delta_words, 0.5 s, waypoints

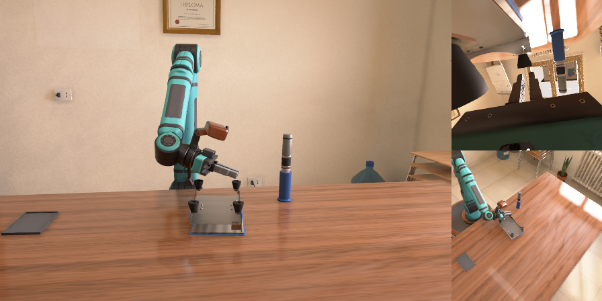R 30 306 1111, 94 28 -21, 21 3 98, 11. Base. Camera 418, 0 21 98, 100 -2 0

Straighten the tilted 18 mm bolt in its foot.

R left 23 up 77 near 36 tipaway 6 cw 32 tipleft 10 B500500500
